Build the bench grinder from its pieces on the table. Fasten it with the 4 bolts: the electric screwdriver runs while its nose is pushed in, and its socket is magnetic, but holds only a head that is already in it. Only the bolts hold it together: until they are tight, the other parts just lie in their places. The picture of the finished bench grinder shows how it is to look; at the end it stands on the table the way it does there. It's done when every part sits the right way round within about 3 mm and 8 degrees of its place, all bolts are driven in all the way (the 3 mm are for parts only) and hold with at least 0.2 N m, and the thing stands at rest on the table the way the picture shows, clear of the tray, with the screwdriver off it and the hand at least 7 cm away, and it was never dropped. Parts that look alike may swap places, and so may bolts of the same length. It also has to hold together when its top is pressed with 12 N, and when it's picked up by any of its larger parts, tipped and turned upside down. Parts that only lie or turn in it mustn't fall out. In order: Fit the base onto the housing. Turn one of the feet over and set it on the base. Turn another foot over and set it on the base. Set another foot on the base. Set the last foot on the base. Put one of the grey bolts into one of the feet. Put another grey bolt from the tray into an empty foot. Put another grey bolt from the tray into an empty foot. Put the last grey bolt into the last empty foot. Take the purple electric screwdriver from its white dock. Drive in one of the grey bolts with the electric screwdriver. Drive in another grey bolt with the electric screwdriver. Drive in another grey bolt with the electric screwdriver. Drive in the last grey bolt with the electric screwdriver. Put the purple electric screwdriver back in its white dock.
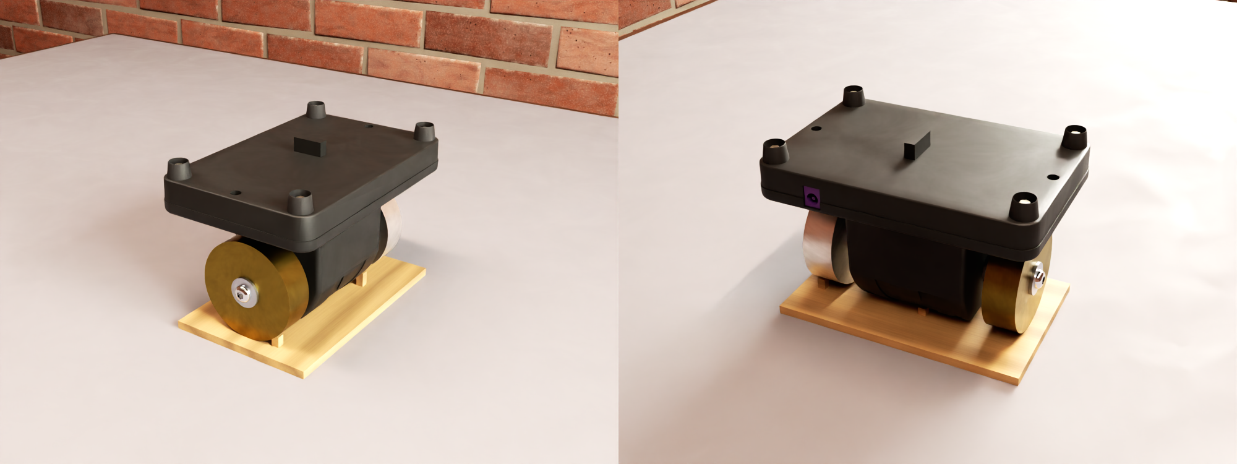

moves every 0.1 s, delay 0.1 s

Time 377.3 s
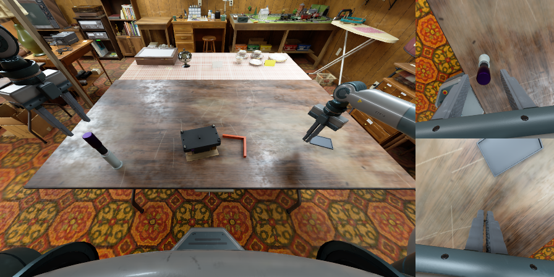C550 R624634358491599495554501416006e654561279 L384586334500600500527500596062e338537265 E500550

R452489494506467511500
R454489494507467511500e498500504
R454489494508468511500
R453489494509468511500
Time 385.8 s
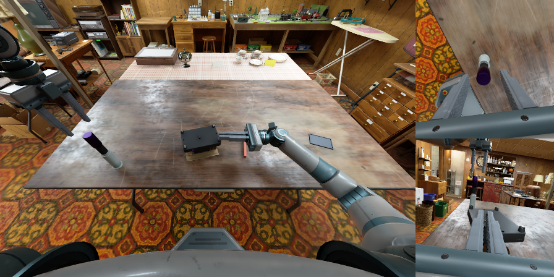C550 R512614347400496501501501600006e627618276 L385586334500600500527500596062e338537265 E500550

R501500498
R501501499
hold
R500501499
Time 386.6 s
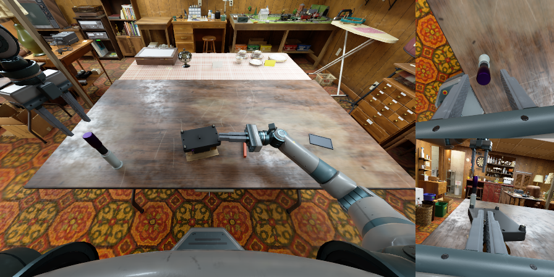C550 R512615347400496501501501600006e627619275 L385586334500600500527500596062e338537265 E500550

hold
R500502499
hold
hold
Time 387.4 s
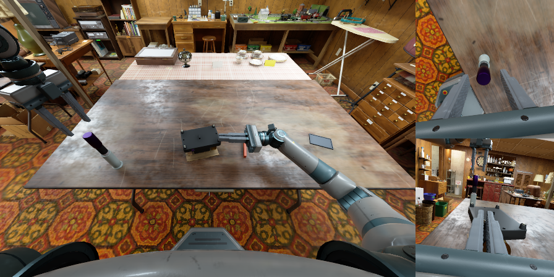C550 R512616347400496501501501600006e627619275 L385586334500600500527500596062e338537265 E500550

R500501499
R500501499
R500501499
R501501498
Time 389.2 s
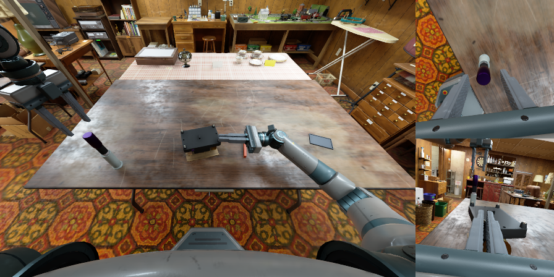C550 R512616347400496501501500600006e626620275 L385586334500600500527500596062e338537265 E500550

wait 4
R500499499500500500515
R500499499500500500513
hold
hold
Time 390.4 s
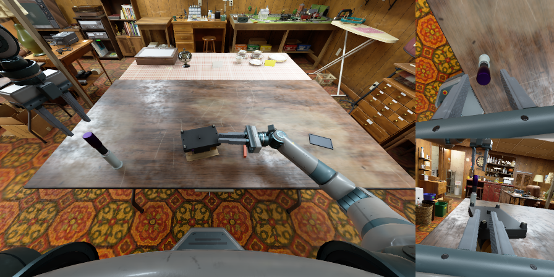C550 R512616347400496501501501600019e626619275 L385586334500600500527500596062e338537265 E500550

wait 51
L502500498500500500494
L505504496
L508511494500500500494
L509519492
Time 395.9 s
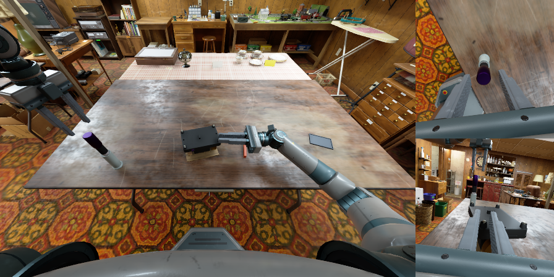C550 R512616347400496501501501600019e626619275 L385587333500600500527500596050e338537265 E500550

L508527493
L505532495
L503534497
L502536498
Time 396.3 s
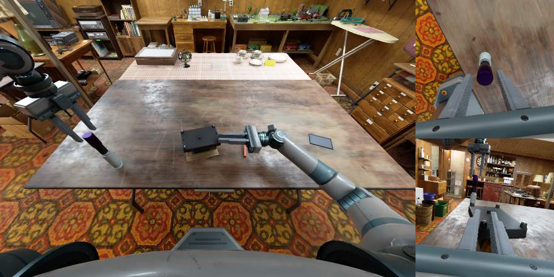C550 R512616347400496501501501600019e626619275 L388597331499600500527500596050e338540264 E500550

L501534498
L501528498
L501519499
L502510499
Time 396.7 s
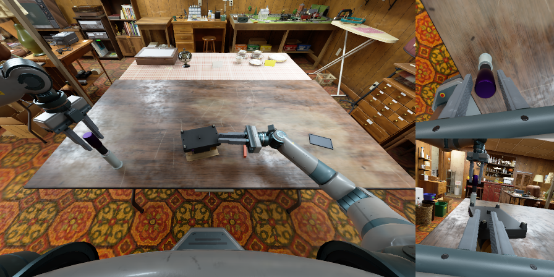C550 R512616347400496501501501600019e626619275 L388608331500600500527501596050e337544263 E500550

hold
hold
hold
L500499499500500500460
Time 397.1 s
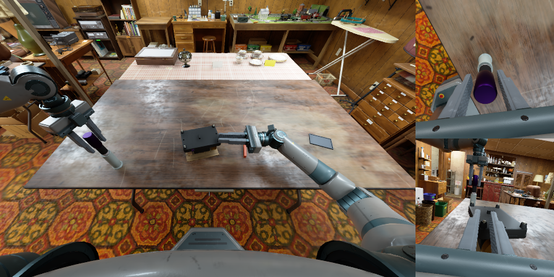C550 R512616347400496501501501600019e626619275 L388610331500600500527500596050e337544263 E500550

L500499499500500500460
L500499499500500500460
hold
L500497498
L500490498
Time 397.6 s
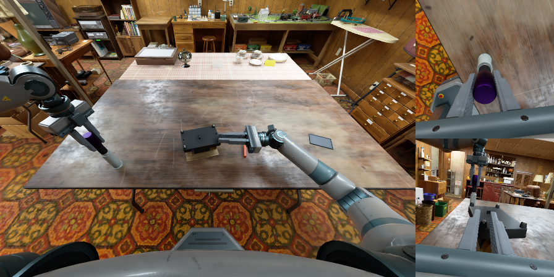C550 R512616347400496501501501600019e626619275 L388610331500600500527500596034e337544263 E500550

L501480499
L501467499e502488505
L502457500
L501452500
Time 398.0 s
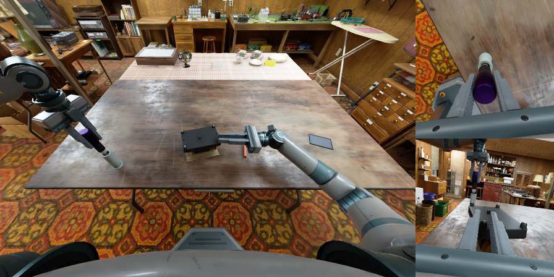C550 R512616347400496501501500600019e626619274 L388601331500600500527500596034e338541263 E500550

L501452500
L501453499
L501456499
L501463499
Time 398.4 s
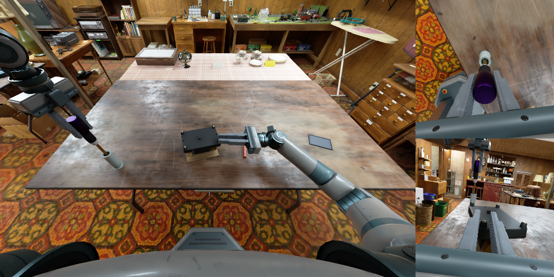C550 R512618347400496501501501600019e626620274 L388587331500600500527500596034e338538265 E500550

L501473499
L501484499
hold
hold
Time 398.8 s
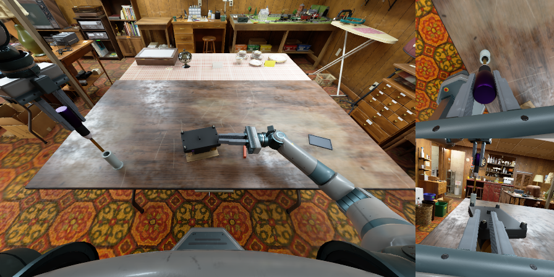C550 R512618347400496501501501600019e626620274 L388580331500600500527500596034e339536266 E500550

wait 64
L501497499
R501497499 L503496500
R501494498 L507495502
R503490497500500498500 L514493505500500499500
R507487496500500495500 L522492509500500498500
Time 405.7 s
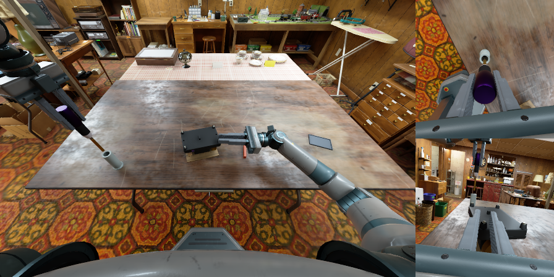C550 R512617347400496501501501600019e627619275 L389579332500600500527500596034e340536268 E500550

R515484493500500490500 L533491514499500497500
R523482490500500485500 L543491519499500496500
R533483485500500478500 L551492523499500495500
R541485480500500472500 L556493525499500494500e525488543
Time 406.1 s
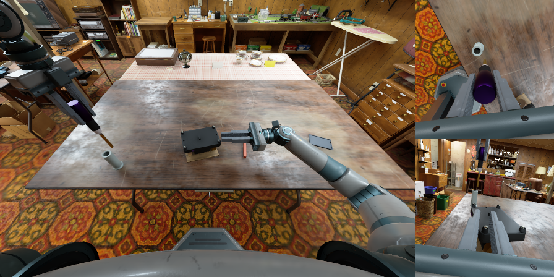C550 R517612344400510501501501600019e638606275 L401577337504600498527501596034e345533279 E500550

R547485476500500467500 L559494526499500494500
R551485474500499465500 L559495526499500494500
R554486474500499464500 L559495526499500494500
R556487474500500464500 L559496526499500494500
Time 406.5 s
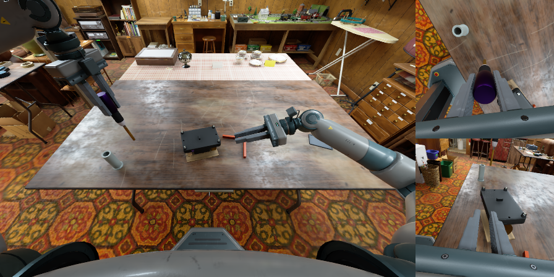C550 R533606336411546501501500600019e652580273 L421576347510599496527501596034e355529294 E500550

R557487473500500463500 L559495527499500494500e536493540
R558485473499500463500 L558494527499500494500
R558483473499499463500 L554495525500500494500
R557482474499499464500 L549497523500500494500
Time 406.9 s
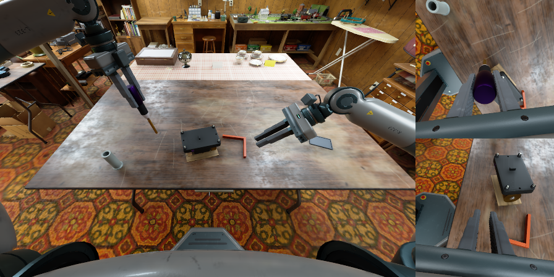C550 R553602327439579501502500600019e657564272 L441574356517598494527501596034e368527308 E500550

R556481474499499464500 L539501518500500495500
R554481474499500465500e495475516 L530503514
R548483477499499469500 L519504508500500498500
R540486480499499474500 L511503504
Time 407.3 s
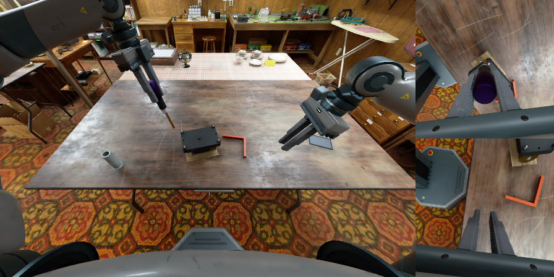C550 R569596320471596500502500600019e656557274 L453575362522597494527500596034e374527313 E500550

R529490485499499480500 L505503501
R519492489499499486500e496489510
R510495493
hold
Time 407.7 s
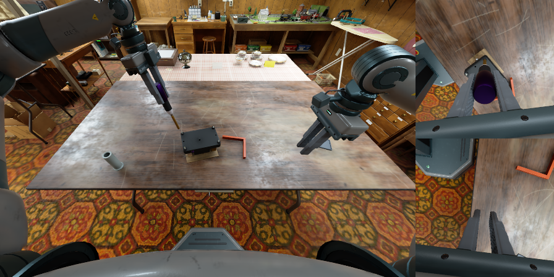C550 R582598319498600500501500600019e656557282 L457582369523597494527500596034e376533320 E500550

hold
hold
hold
hold
hold
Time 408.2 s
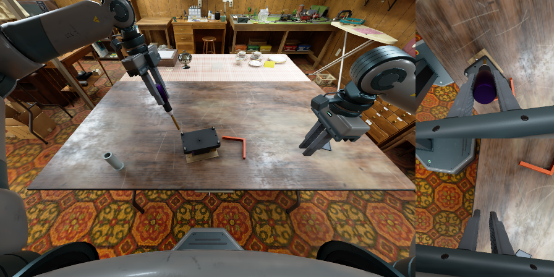C550 R583599318499600499501501600019e656558282 L457583369523597494527500596034e376534320 E500550

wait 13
L500499499
L502501498
L503502498
L504503498
L504504498
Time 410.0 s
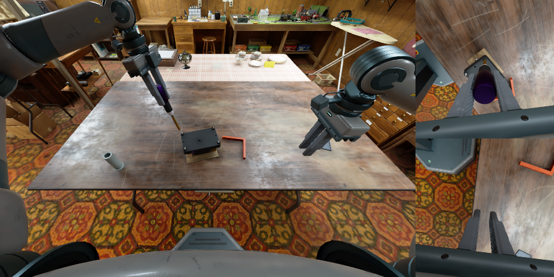C550 R583599318499600499501501600019e656558282 L458584368522597494527500596034e377534321 E500550

L504504498
L504504497
L504503497
L503503497
